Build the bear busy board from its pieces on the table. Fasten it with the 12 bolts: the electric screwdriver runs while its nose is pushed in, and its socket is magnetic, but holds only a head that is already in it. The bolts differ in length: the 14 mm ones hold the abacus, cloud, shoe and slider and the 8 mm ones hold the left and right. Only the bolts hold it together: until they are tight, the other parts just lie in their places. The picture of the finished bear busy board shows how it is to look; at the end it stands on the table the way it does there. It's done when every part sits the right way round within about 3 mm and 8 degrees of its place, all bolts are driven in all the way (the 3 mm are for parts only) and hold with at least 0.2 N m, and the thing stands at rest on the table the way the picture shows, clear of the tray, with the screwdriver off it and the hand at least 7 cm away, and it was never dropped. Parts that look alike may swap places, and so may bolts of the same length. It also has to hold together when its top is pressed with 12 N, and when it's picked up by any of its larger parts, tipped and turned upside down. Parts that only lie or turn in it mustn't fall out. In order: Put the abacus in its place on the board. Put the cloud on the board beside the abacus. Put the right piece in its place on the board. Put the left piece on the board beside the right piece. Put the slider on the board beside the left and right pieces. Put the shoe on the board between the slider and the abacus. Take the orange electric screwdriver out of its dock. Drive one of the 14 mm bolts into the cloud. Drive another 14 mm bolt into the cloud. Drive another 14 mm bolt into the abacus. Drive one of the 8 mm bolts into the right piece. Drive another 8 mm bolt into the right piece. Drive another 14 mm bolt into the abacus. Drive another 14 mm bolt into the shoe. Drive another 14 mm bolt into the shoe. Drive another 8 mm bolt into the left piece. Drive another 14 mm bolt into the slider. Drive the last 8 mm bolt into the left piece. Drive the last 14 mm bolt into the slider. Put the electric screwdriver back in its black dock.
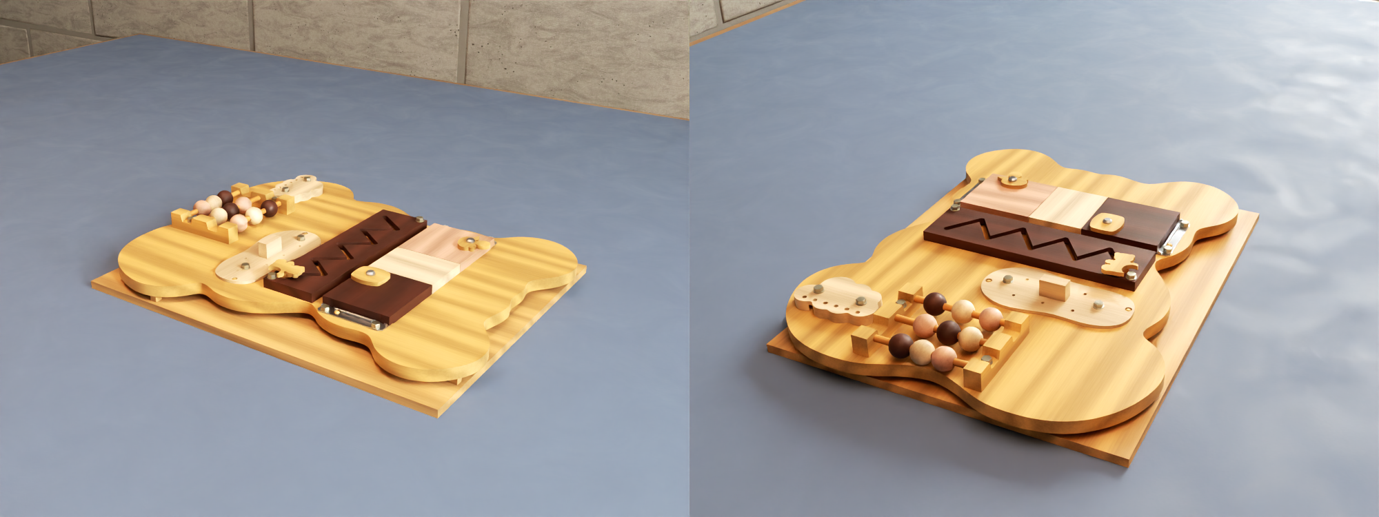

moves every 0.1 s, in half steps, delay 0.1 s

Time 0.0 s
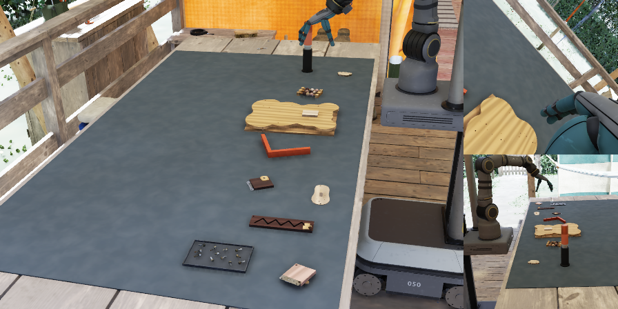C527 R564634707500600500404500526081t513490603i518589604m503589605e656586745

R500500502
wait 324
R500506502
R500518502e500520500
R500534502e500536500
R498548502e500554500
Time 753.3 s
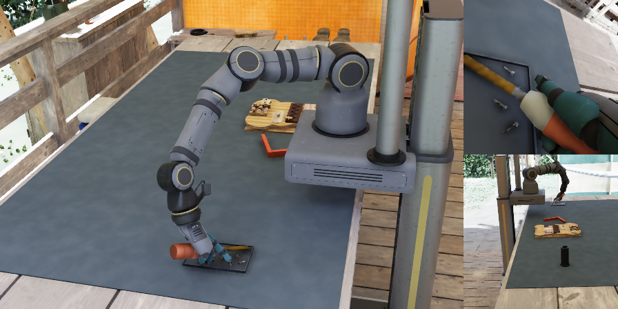C527 R475703517490597523552525419000t557579565i517526568m504521556e503610580

R503500497475488484500
R503498497477488485500
R505498495477490485500
R505498495480492488500
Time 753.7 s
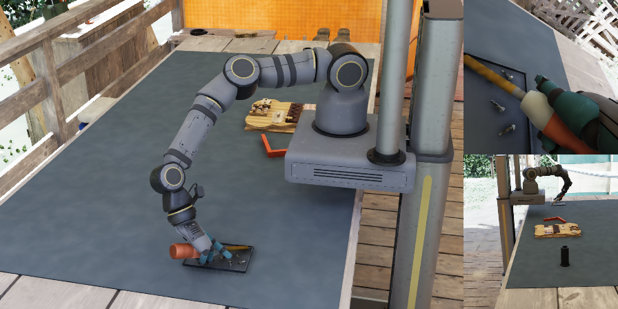C527 R476703515499600508560507420000t557579565i517526568m504521556e502617585

R502498498
hold
hold
hold
hold
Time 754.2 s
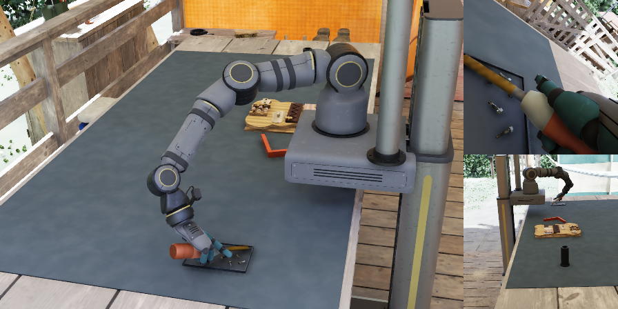C527 R477703514503600501562499422000t557579565i517526568m504521556e501621586

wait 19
R502494500
R500494500
R498492500
R495490497
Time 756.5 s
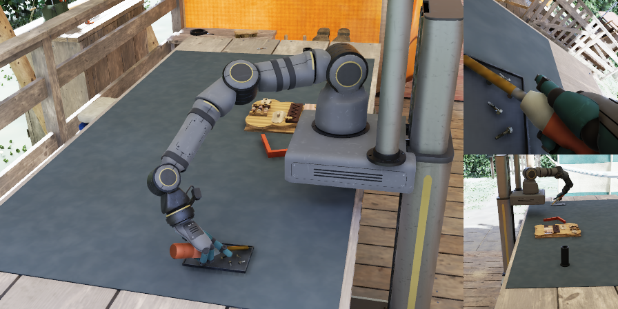C527 R477703514503600501562499422000t557579565i517526568m504521556e501621586

R493486494
R495470497
R500442502
R503432505
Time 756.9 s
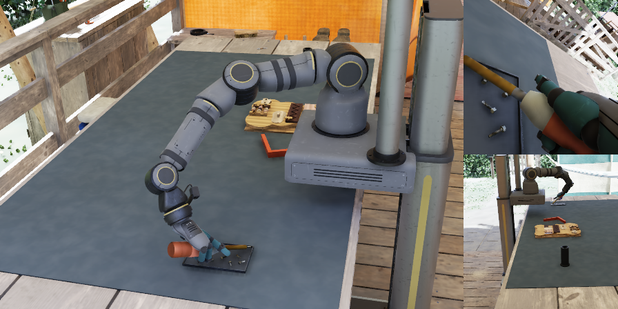C527 R476701513503600501562499422000t557579565i517526568m504521556e501620585

R505450505
hold
hold
hold
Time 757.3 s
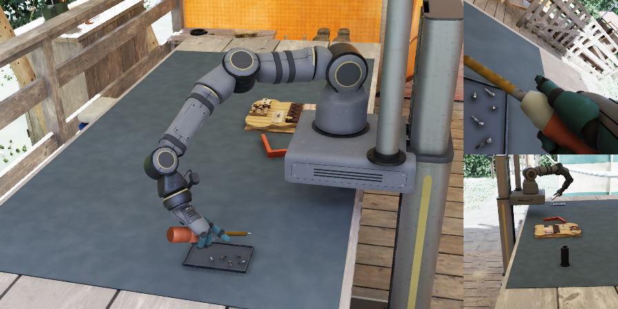C527 R476692514502600501562499422000t557579565i517526568m504521556e501614588

hold
hold
hold
hold
hold
hold
R500496502
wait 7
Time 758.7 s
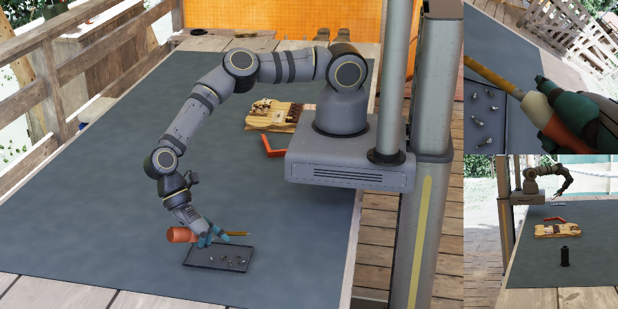C527 R476692514503600501562499422000t557579565i517526568m504521556e501614588

hold
hold
hold
hold
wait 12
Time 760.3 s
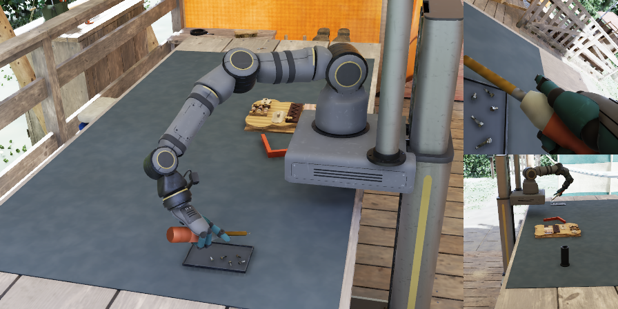C527 R476692514503600501562499422000t557579565i517526568m504521556e501614588

hold
hold
hold
hold
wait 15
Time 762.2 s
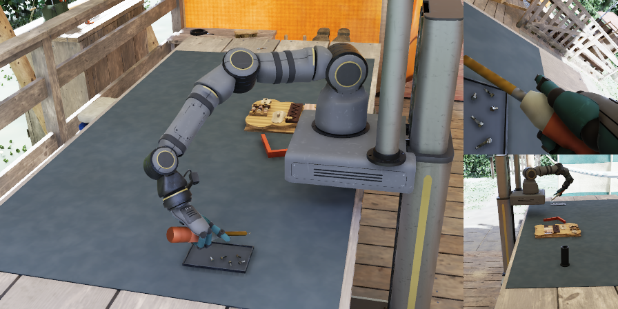C527 R476692514503600501562499422000t557579565i517526568m504521556e501614588

hold
hold
hold
hold
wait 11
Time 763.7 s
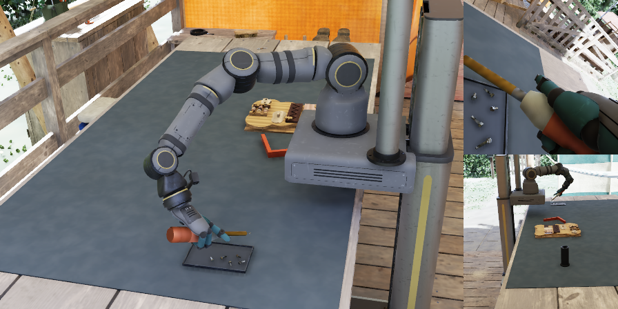C527 R476692514503600501562499422000t557579565i517526568m504521556e501614588

hold
hold
hold
hold
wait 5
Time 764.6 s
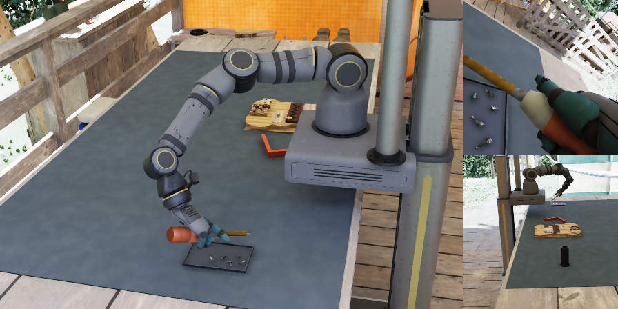C527 R476692514503600501562499422000t557579565i517526568m504521556e501614588

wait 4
R500494510502502500500
R495484544509512504500
R491474580519526508500
R490462606525534509500e510414576
R492458613525536509500
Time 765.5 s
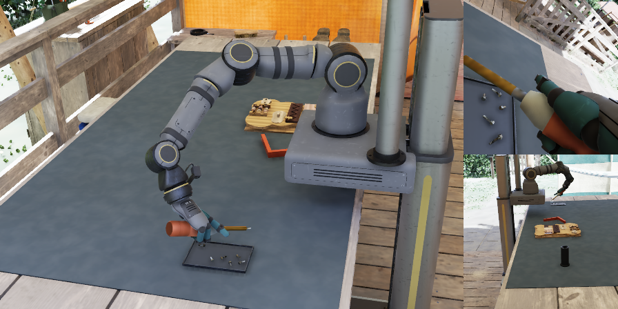C527 R475690520501600506556505418000t557579565i517526568m504521556e501608593

R494454615525536509500
R496450616525538509500
R500450616523538507500
R502454617523538507500
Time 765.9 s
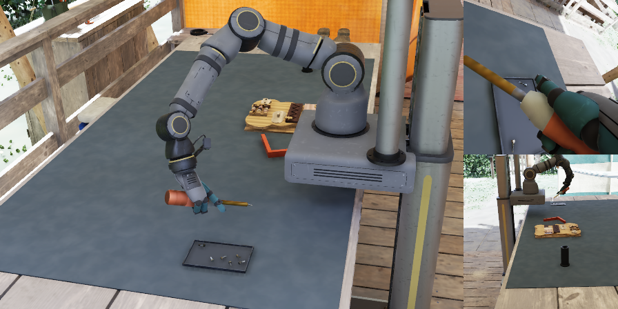C527 R474683541498598522535521409000t557579565i517526568m504521556e506591605

R503460617523538507500
R505464618523538505500
R507468618523538505500
R509468619523538505500
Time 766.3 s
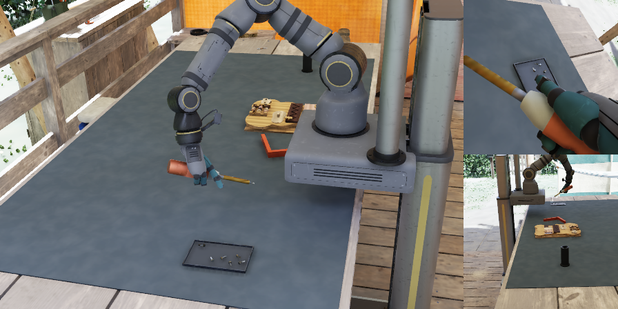C527 R475676563500593536511535407000t557579565i517526568m504521556e516577612

R511468621525538507500
R513468621525538507500
R515470620525538505500
R517470620525538505500
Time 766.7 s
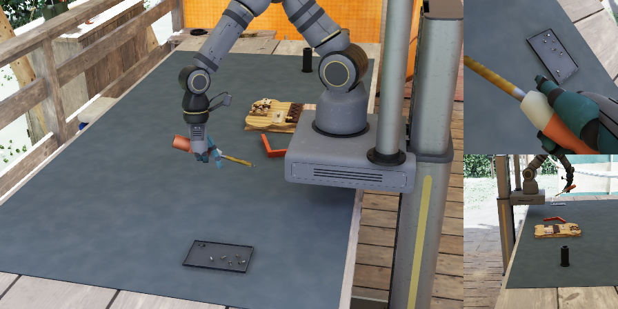C527 R477670585507587548488549414000t557579565i517526568m504521556e528567613

R518468618527538506500
R520466617527536506500
R520466615527536508500
R521466613527534508500
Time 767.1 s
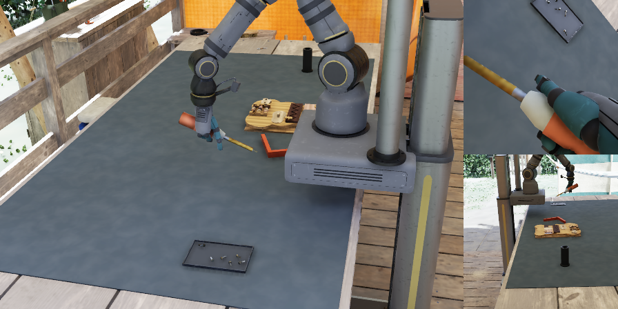C527 R481665607516579559466561428000t557579565i517526568m504521556e537560612

R524466609529534508500
R524466607529534508500
R526468606529534508500
R526468606530534511500
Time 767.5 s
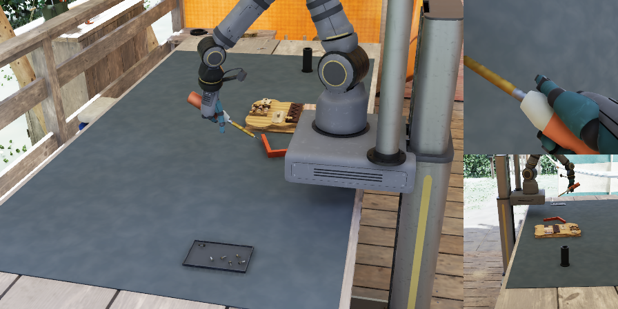C527 R486659627526569567449569449000t557579565i517526568m504521556e544557609

R527468602530532511500
R526468598530532513500
R528470596530532513500
R528472596530532513500
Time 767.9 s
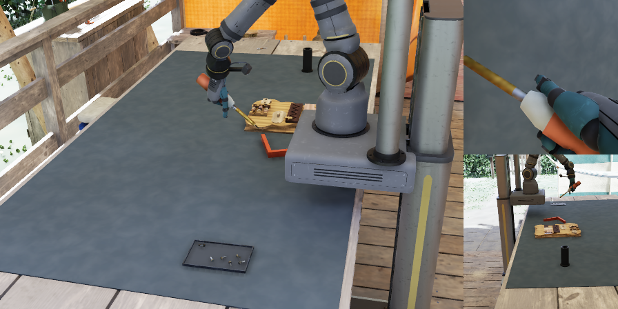C527 R492653646537558572436573474000t557579565i517526568m504521556e547556608

R531472595530532515500
R531474593530532515500
R532478589529530516500
R532482589529530516500
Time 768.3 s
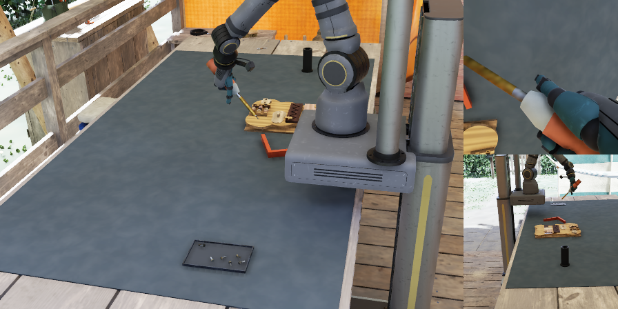C527 R498648663548549573428569501000t557579565i517526568m504521556e548555609

R533484587529530516500
R533486587527532518500
R531492584527532518500
R531496584527534518500
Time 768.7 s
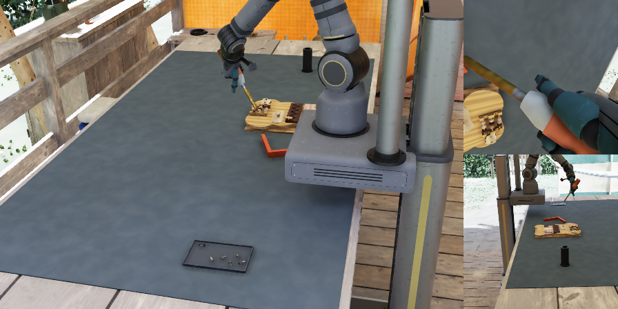C527 R505646678558541570424559528000t557579565i517526568m504521556e547556611

R531500582525534518500
R534502581522534519500
R532506579522534519500e477524542
R532512579522534519500
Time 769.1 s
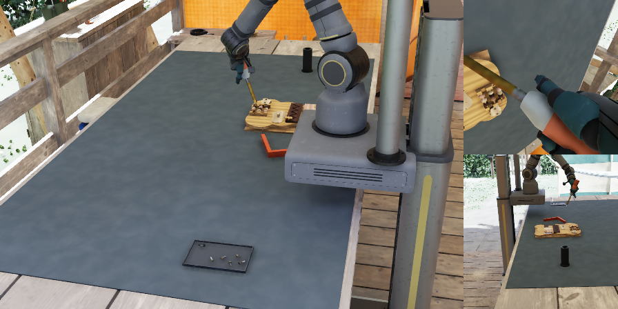C527 R512646693568538563427544552000t557579565i517526568m504521556e542559617

R530520578523536517500
R527528575521536517500
R523538574521536515500
R521546572521536515500
